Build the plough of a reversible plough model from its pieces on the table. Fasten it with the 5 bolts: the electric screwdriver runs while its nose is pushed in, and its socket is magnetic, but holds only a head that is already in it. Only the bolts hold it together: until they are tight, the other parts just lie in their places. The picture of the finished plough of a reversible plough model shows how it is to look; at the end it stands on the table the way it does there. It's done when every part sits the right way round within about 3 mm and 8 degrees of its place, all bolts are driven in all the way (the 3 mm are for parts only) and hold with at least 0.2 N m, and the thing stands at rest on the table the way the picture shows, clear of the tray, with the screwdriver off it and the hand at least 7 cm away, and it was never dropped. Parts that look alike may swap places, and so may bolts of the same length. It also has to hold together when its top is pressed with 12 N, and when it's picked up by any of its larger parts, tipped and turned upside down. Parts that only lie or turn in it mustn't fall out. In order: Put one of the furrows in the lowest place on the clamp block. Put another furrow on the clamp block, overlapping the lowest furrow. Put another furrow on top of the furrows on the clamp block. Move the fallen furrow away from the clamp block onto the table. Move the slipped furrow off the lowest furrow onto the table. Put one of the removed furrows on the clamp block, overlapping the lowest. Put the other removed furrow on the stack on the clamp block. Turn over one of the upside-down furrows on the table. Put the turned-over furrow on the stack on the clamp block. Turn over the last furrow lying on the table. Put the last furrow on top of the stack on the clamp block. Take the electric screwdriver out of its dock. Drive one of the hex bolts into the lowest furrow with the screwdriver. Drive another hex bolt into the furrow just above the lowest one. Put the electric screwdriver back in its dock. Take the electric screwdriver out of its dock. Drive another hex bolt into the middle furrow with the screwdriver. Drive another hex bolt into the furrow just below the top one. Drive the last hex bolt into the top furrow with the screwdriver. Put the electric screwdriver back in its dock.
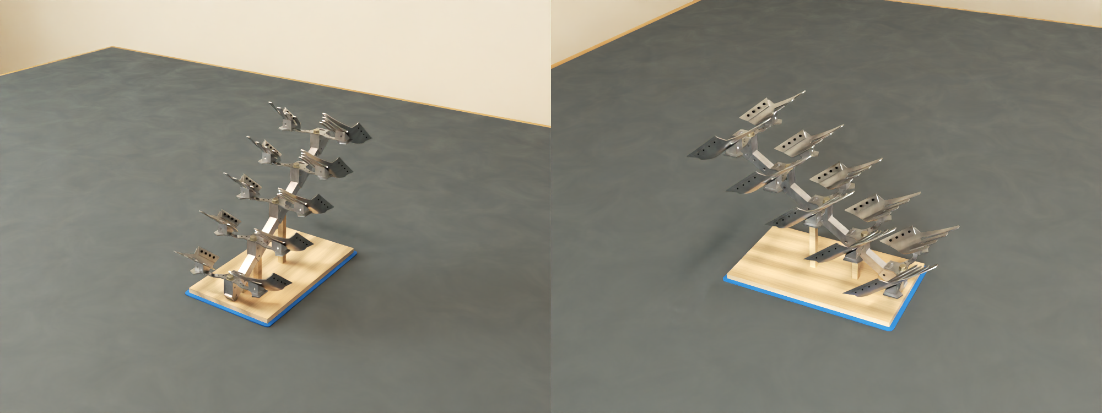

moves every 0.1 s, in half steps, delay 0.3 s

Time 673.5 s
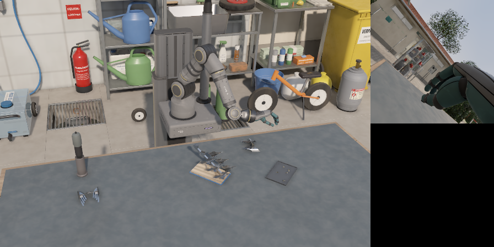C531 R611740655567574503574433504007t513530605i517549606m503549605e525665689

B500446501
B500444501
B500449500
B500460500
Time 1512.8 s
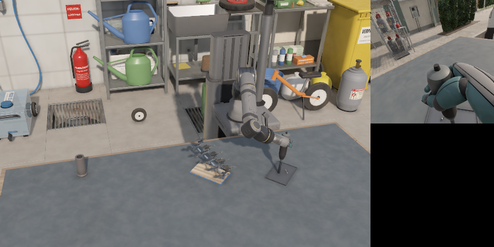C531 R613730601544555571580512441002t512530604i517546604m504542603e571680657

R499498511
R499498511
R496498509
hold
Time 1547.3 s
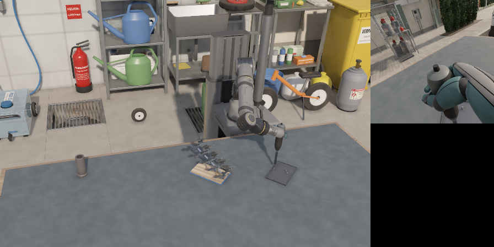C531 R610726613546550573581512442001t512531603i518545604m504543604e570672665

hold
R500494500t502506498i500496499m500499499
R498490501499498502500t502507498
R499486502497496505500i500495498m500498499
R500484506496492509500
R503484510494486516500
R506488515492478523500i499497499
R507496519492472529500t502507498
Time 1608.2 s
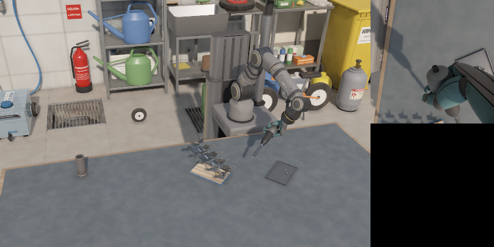C531 R593733628413538531538592493000t513531603i518545604m504542604e591664678

R487464483494544477500
R488464480494544477500
R488462480494544477500
R488462478494542479500
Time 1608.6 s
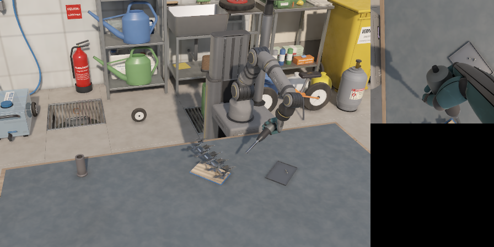C531 R592729627428549549547586481000t513531603i518545604m504542603e587664678

R485462475494542479500
R484462473494542479500
R482462472494542477500
R479462470494542477500
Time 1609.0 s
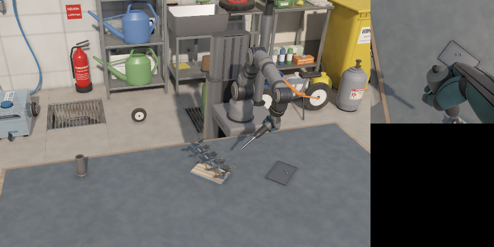C531 R591724624449559562551579467000t513531603i518545604m504542603e584663678

R479460470492542477500
R477460471492542477500
R477460469492542477500m500499500
R474458468492542477500
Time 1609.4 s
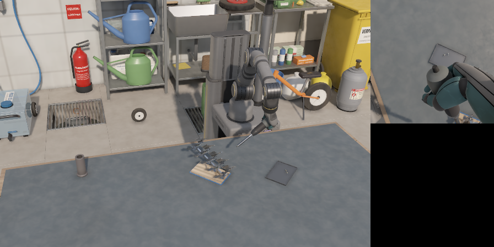C531 R590718620472566570551572453000t513531603i518545604m504542603e581664676

R471458464492542477500
R468456461491542475500
R467456462489542476500
R463456463489542476500
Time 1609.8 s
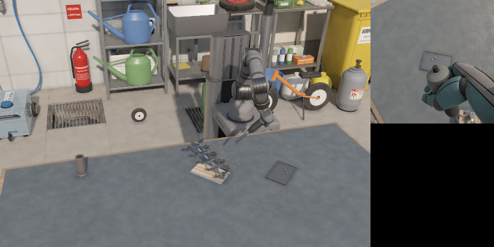C531 R587712615497571570547563438000t513531603i518545604m504542604e578664676

R457458464489542476500
R453460465489542474500
R451460464489542474500
R447460465487542475500
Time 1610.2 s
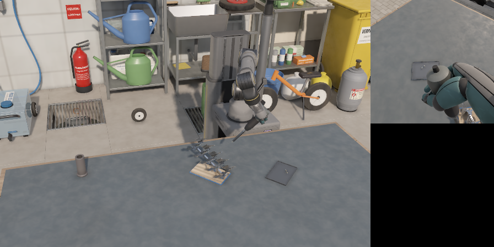C531 R583706609522573564539554425000t513531603i518545604m504542604e574665675

R445458467487542477500
R442458470487540477500
R438458472487540477500
R435458474485540475500
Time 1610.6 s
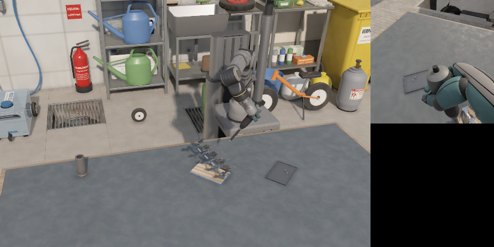C531 R576700603546572552527544415000t513531603i518545604m504542604e570665675

R431460476485540475500
R430462480485538475500
R426464481483538476500
R423466484482538474500
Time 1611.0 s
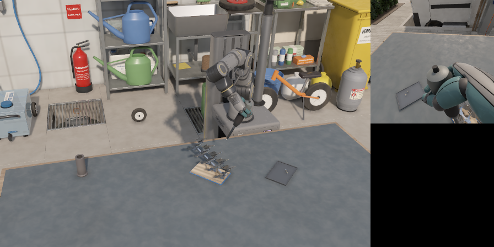C531 R567693597565568535513535407000t513531603i518545604m504542604e566665676

R418468488480540474500
R417472494480538474500
R420480497481534478500
R430494501484530480500
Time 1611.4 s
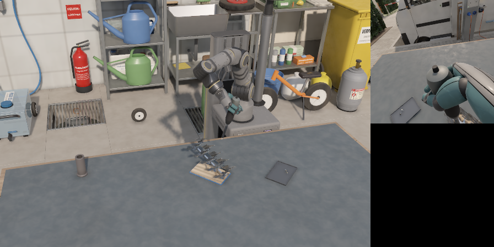C531 R556687594579559514498526403000t513531603i518545604m504542604e562665678

R444514501487524485500
R461534501490516488500
R477546498
R489550499499504498500
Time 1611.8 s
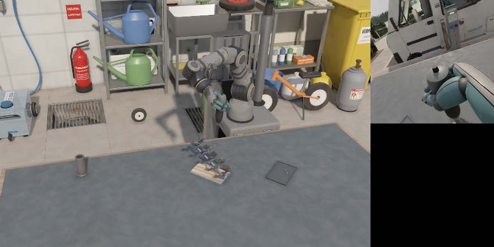C531 R544684592587549493482518403000t513531603i518545604m504542604e559664680

R496540499
R498528501
hold
hold
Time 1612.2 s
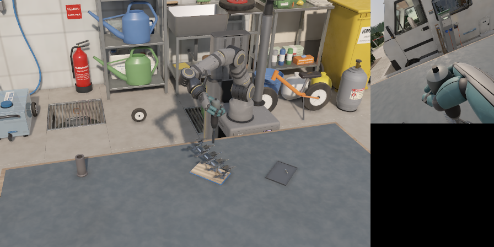C531 R540691592588545487478515404000t513531603i518545604m504542604e558664681

hold
hold
hold
hold
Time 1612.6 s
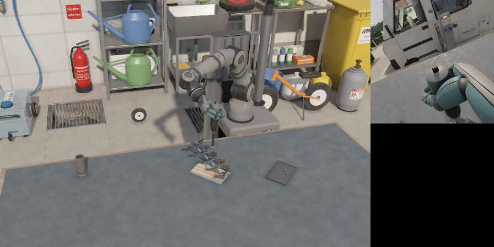C531 R540694592588545487478516404000t513531603i518545604m504542604e558665681

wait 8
Rt500503499
hold
hold
hold
hold
hold
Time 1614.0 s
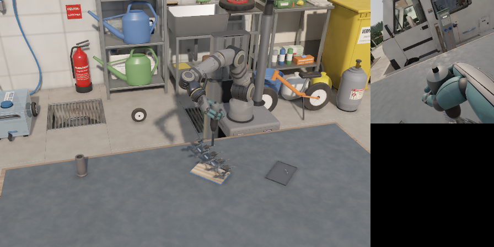C531 R540694592588545487478516404000t513531603i518545604m504542604e558665681

hold
hold
hold
hold
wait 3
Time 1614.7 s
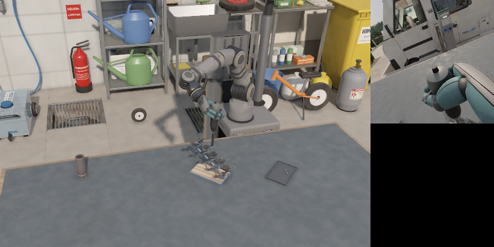C531 R540694592588545487478516404000t513531603i518545604m504542604e558665681

hold
hold
hold
hold
Rt501504500
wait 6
Ri500498500
hold
Rt502505498
Ri500496499
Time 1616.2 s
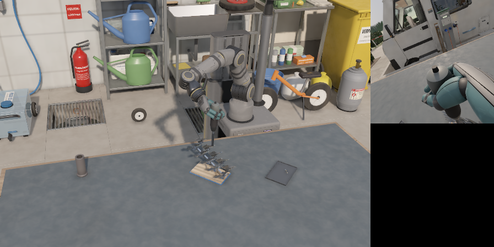C531 R540694592588545487478516404001t512530604i518545604m504542604e558665681

hold
hold
Rt501503500
hold
hold
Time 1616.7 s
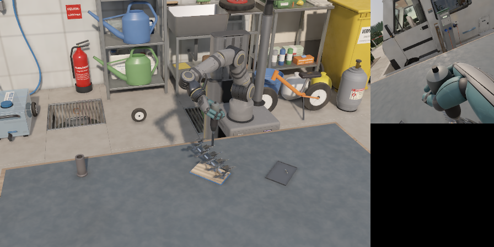C531 R540694592588545487478516404000t513531603i518546605m504542604e558665681

Rt501505499
hold
hold
hold
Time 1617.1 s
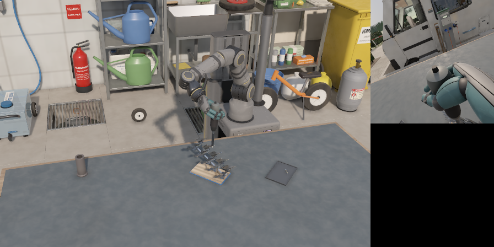C531 R540694592588545487478516404001t513530604i518546605m504542604e558665681

hold
hold
hold
Rm499500500
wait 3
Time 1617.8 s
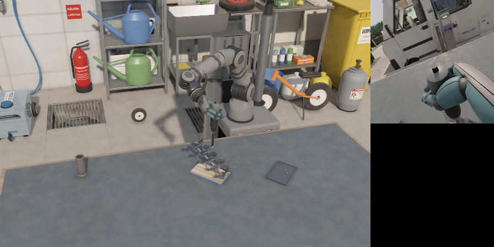C531 R540694592588545487478516404001t513530604i518546605m504542604e558665681

Rm500501501
hold
hold
Rm501499500
Rm501499499
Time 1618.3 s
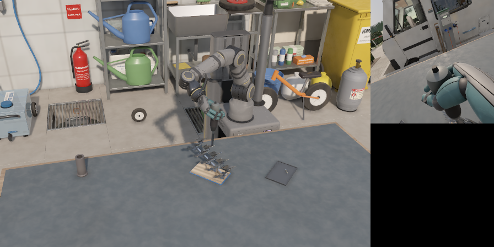C531 R540694592588545487478516404002t513530604i518546605m503543604e558665681

Rt500505499m500498499
hold
Rm500499500
hold
Ri499496498
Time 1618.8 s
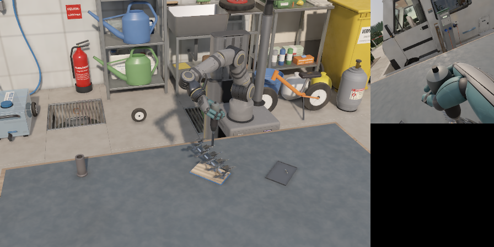C531 R540694592588545487478516404001t513530604i518546605m503542604e558665681

hold
hold
Rm500499499
hold
hold
